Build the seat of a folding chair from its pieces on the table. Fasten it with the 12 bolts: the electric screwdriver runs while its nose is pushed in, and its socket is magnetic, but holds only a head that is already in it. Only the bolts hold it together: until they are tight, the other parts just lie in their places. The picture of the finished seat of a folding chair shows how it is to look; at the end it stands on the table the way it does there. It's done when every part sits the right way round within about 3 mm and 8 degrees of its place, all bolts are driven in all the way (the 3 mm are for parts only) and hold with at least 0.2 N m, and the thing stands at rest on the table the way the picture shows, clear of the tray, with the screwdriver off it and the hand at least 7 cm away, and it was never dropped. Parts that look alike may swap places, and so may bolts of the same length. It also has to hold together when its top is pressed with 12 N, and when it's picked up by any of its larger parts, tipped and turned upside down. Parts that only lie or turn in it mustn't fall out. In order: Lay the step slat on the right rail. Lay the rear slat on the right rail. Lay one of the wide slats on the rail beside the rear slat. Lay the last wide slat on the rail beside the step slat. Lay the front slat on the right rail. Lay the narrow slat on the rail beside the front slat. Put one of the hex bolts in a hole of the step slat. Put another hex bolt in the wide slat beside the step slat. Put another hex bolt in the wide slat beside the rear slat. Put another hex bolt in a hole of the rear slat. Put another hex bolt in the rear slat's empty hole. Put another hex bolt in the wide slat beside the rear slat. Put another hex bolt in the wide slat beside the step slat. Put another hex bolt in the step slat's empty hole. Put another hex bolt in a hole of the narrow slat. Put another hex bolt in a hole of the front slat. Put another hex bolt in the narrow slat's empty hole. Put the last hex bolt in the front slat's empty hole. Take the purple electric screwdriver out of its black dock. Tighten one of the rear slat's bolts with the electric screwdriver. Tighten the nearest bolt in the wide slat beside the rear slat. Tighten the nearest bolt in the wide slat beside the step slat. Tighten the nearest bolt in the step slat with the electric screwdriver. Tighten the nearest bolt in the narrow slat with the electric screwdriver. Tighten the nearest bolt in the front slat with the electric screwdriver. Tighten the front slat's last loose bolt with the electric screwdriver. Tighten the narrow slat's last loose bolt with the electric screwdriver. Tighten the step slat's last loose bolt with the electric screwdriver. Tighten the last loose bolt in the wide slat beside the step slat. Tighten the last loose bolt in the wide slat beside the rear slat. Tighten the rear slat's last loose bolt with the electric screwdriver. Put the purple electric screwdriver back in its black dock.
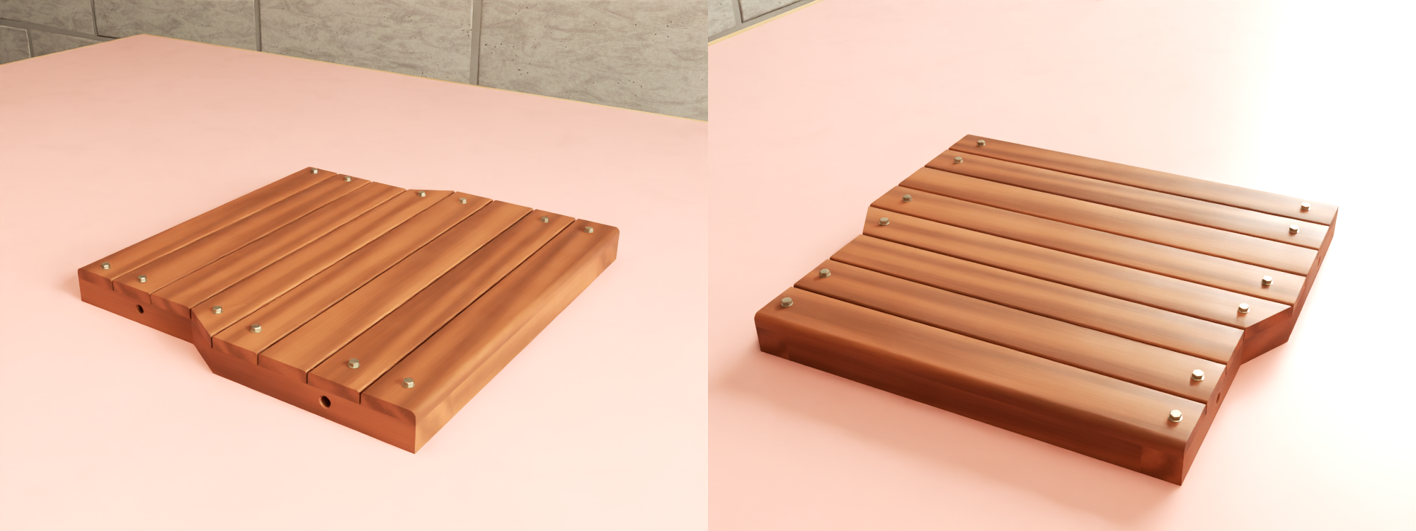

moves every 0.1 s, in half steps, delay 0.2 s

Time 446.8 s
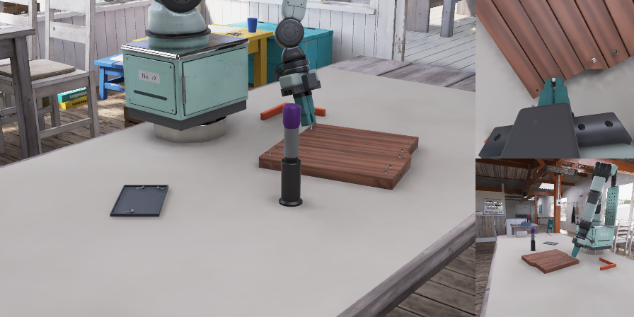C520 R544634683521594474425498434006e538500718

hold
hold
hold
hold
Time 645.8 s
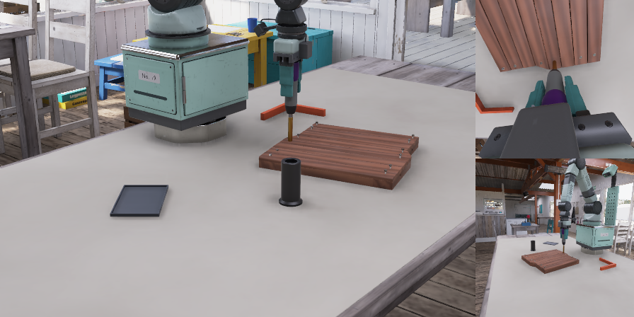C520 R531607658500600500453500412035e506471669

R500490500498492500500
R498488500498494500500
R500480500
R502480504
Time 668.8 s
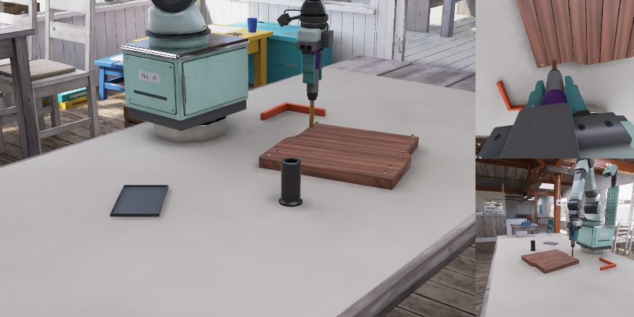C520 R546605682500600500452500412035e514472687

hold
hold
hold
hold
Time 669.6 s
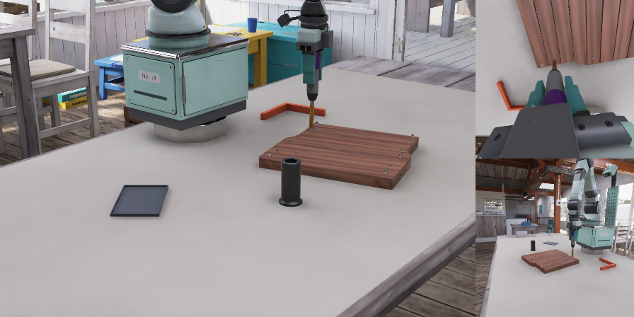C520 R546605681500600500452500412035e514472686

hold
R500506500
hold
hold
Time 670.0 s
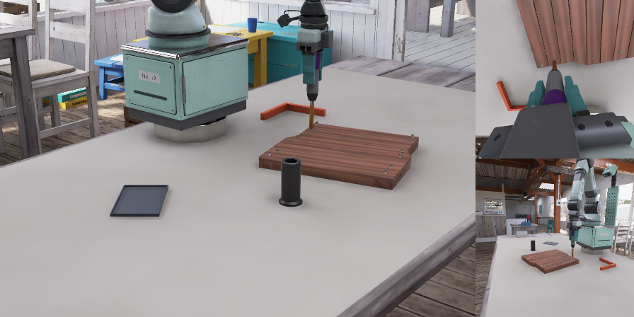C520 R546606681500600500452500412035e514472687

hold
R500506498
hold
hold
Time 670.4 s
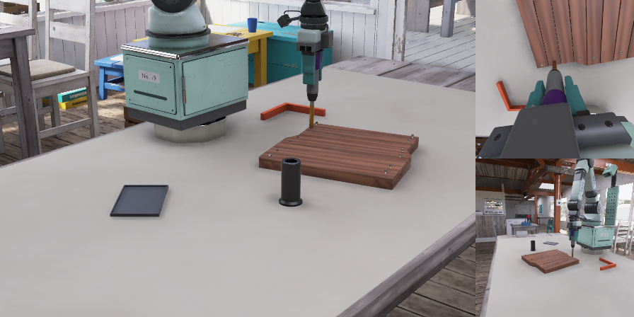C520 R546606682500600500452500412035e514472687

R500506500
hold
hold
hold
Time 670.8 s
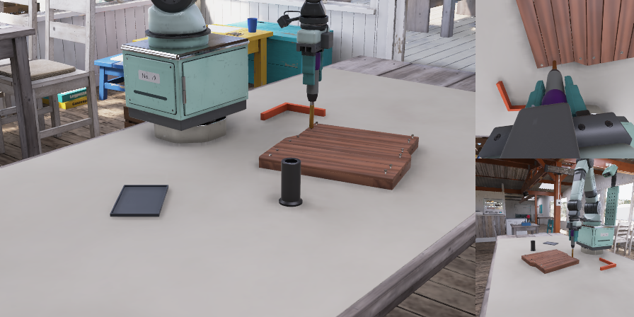C520 R546606681500600500452500412035e514472686

R500506500
hold
hold
hold
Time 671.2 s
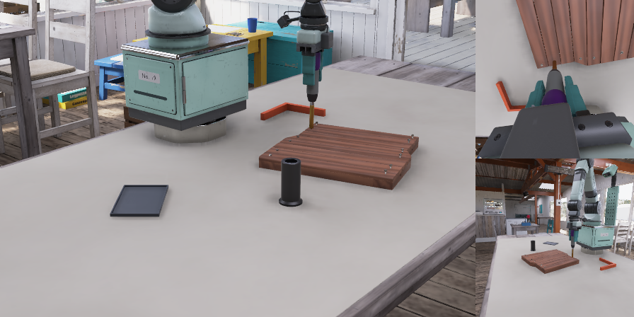C520 R546606681500600500452500412035e515472687

hold
R500506500
hold
hold
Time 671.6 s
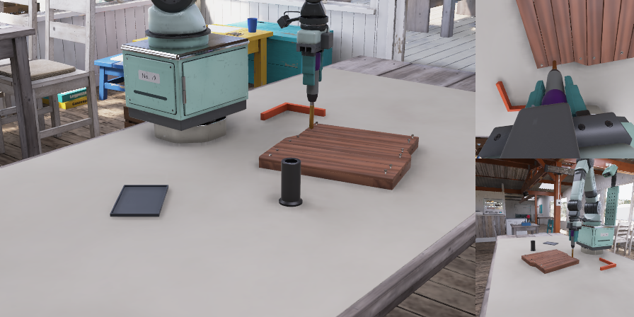C520 R546606682500600500452500412035e515472687

R500506498
hold
hold
R500506500
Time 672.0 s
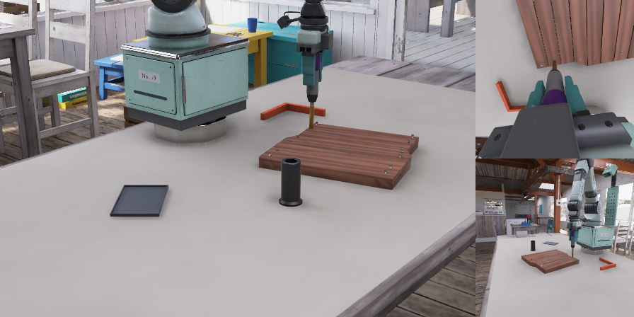C520 R546606681500600500452500412035e515472687

hold
hold
hold
hold
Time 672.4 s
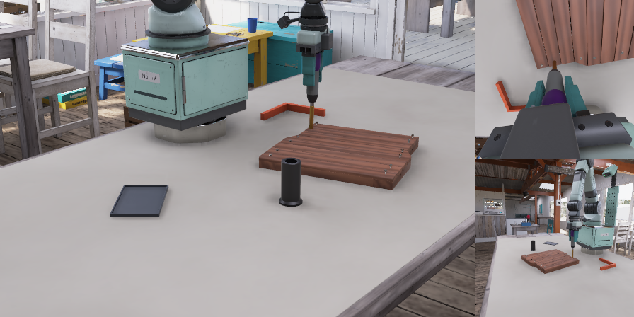C520 R546607681500600500452500412035e515472686

R500506500
hold
hold
hold
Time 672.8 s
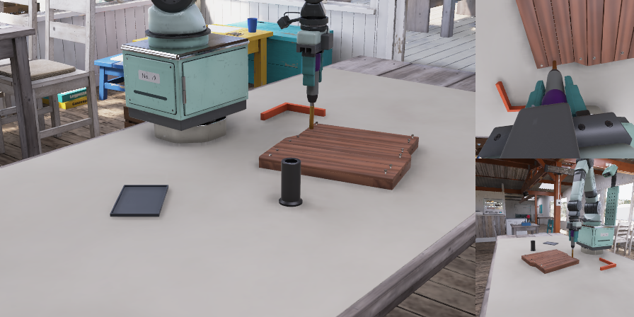C520 R546607681500600500452500412035e515472687

R500506500500502500500
hold
hold
R498506500
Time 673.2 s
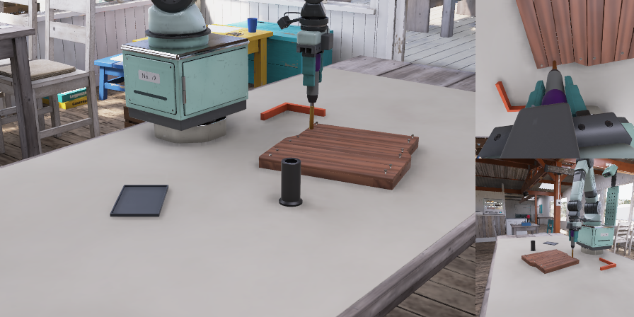C520 R546607681500600500452500412035e515473686

hold
hold
hold
hold
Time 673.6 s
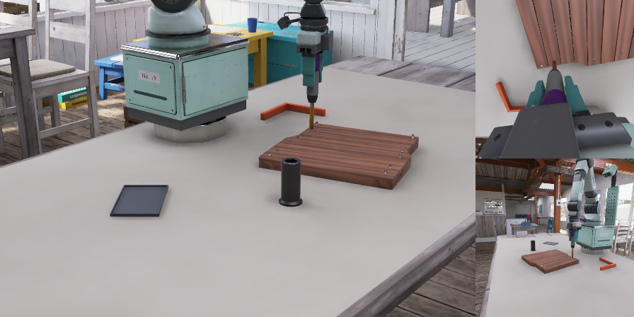C520 R546607681500600500452500412035e515473686

hold
hold
hold
hold
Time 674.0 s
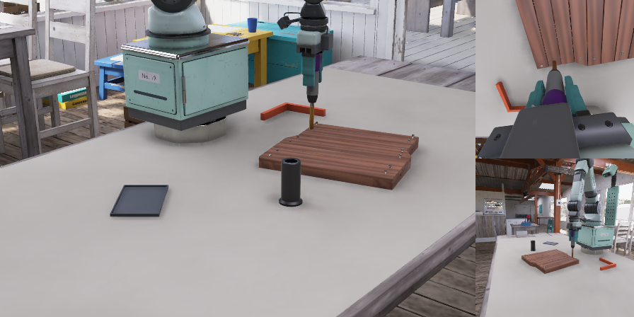C520 R546607681500600500452500412035e515473686

hold
hold
hold
hold
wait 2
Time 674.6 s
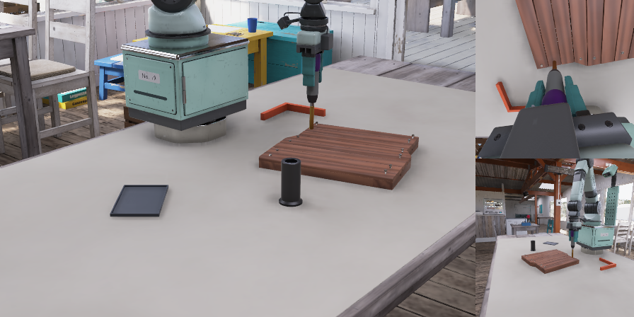C520 R546607681500600500452500412035e515473686

hold
hold
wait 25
R500504500500498500500
R500498500500496500500
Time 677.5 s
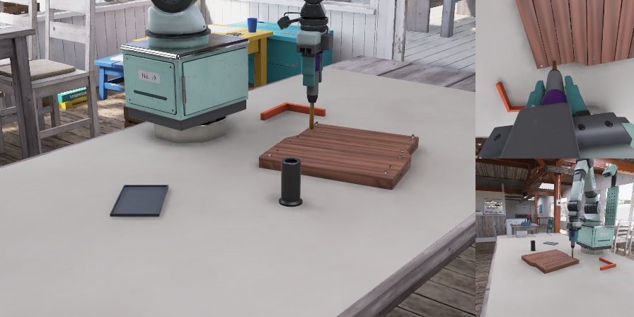C520 R546607681500600500452500412035e515473686

R498494500500494500500
R498492500498492500500
R498486500
R500478500
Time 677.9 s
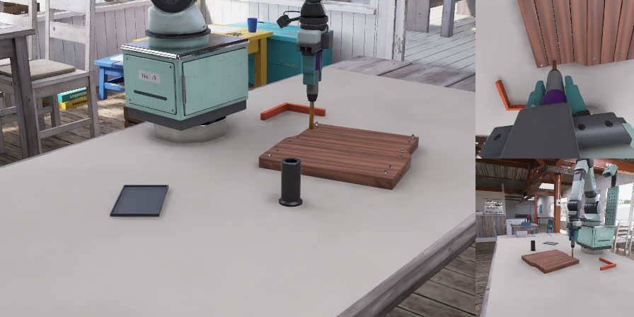C520 R546606681500600500455500411035e514472686

R507480508
R514486521500502500500
R518494533500504500500
R521498541502506500500
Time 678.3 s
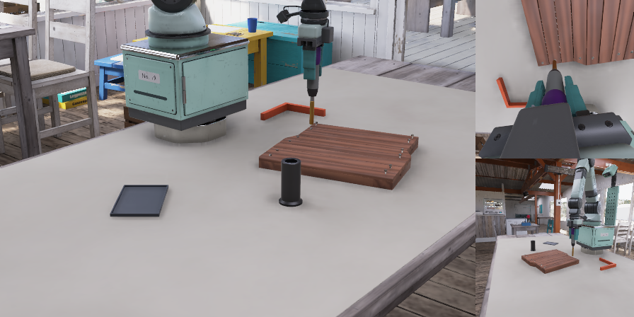C520 R546603682500600500456499410035e512470688

R516502533
R509502515
hold
R500500500
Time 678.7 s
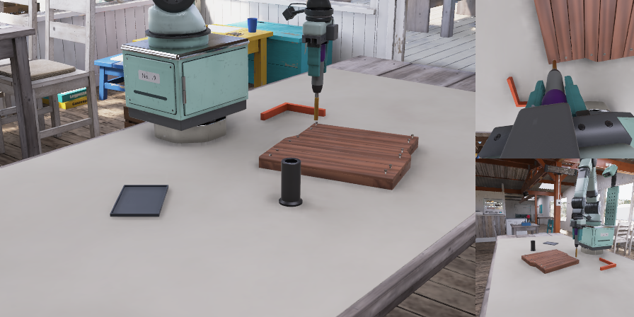C520 R550603690499600500453500412035e513471692

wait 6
R500500500
hold
hold
hold
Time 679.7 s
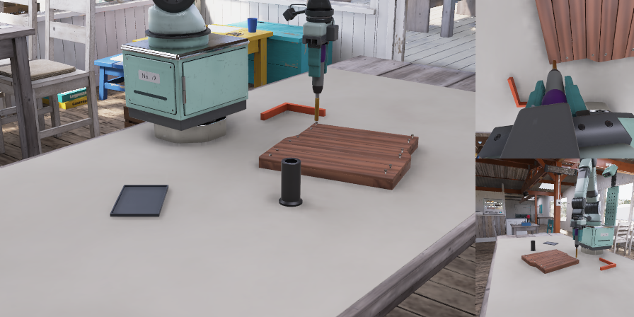C520 R550603690500600500453500412035e514471692

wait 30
R500500500
R500504500
R500506500
R500506500
R500506500
R500506500
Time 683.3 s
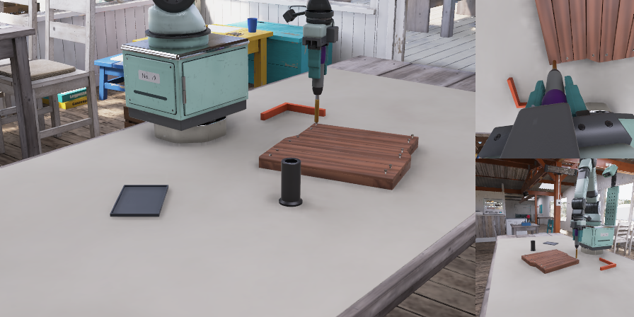C520 R550604690500600500453500412035e515472692

R500508500
hold
hold
hold
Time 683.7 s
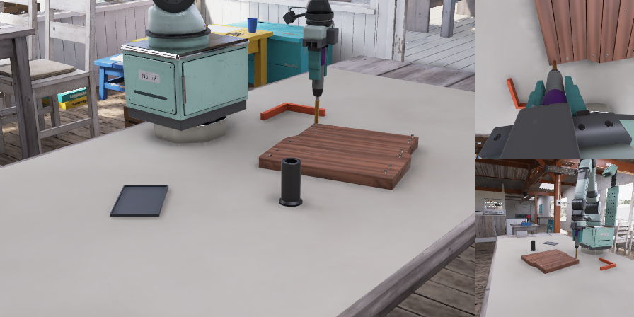C520 R550605690500600500453500411035e516472692

hold
R498506500
hold
hold
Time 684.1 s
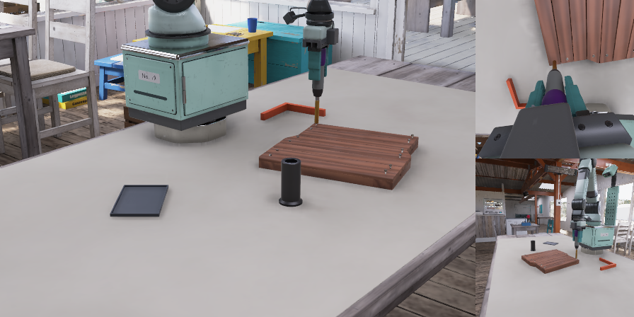C520 R550605689499600500453500411035e516472692

R500506502
hold
hold
hold
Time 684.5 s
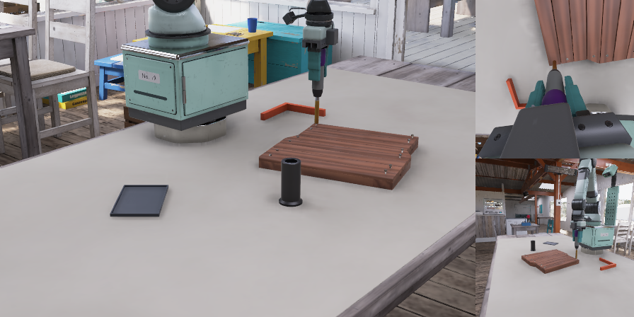C520 R550605690500600500453500412035e516473692

hold
hold
hold
hold
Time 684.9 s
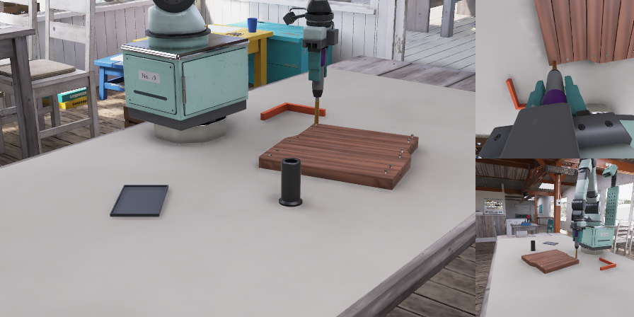C520 R550606690500600500453500411035e516473692

hold
hold
R500506500
hold
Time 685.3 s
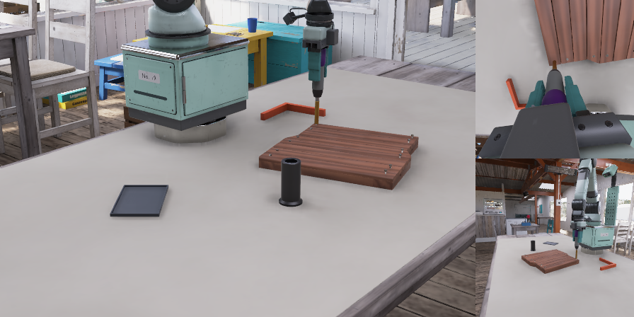C520 R550606690500600500453500411035e516473692

R500506500500502500500
hold
hold
hold
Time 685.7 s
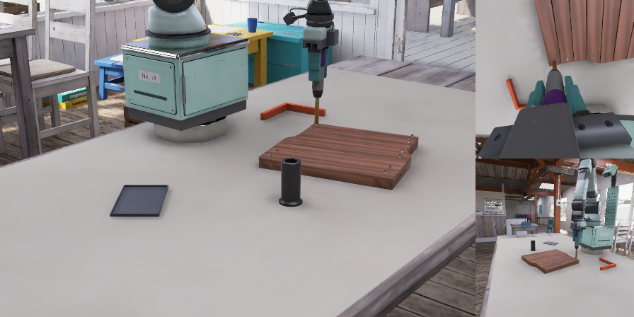C520 R550606690499600500453500412035e516473692

R498506500
hold
hold
R500506500
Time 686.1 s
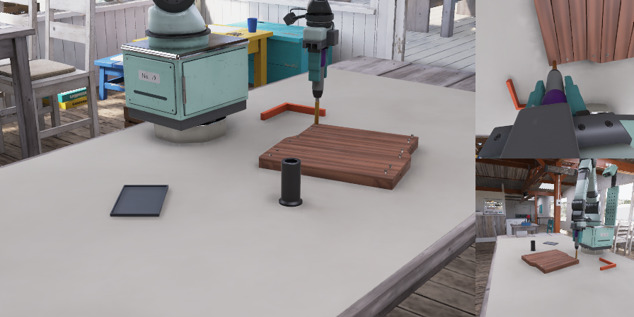C520 R550606690500600500453500412035e516473692

hold
hold
hold
R498506500
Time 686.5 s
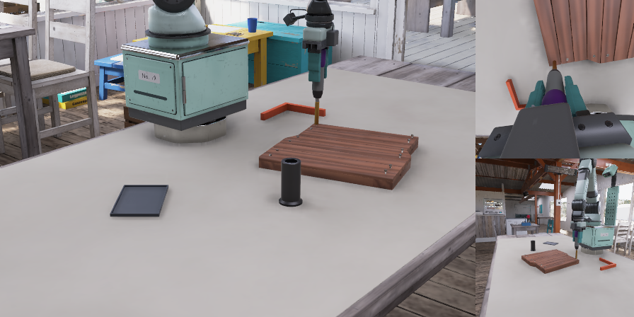C520 R550606690499600500453500412035e517473692

hold
hold
R500506500
hold
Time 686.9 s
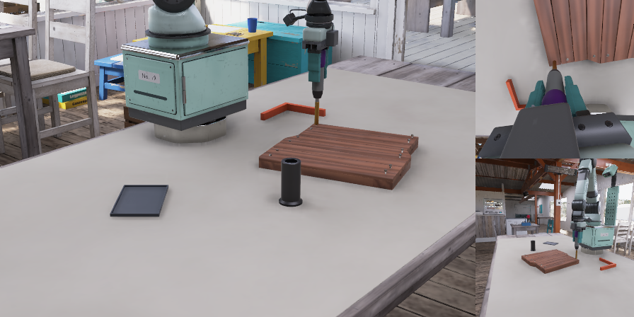C520 R550606690500600500453500412035e517473692

hold
R498506500
hold
hold
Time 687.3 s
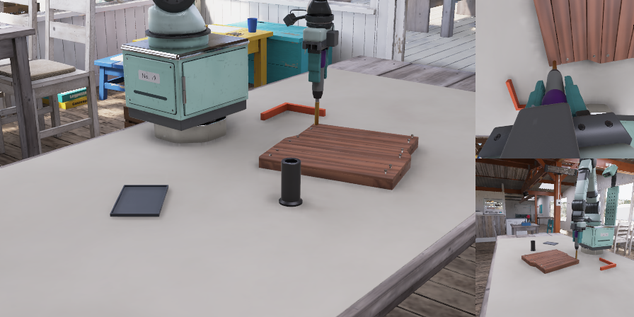C520 R550606690499600500453500412035e517473692

R500506500
hold
hold
hold
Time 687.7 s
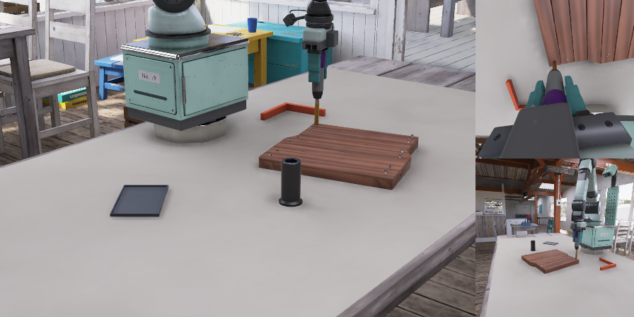C520 R550607690500600500453500412035e517473692

R498506500
hold
hold
R500506500
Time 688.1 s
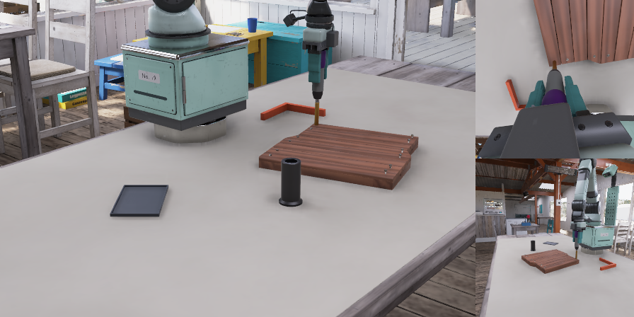C520 R550607690500600500453500412035e517473692

R500506500500500500500
hold
hold
hold
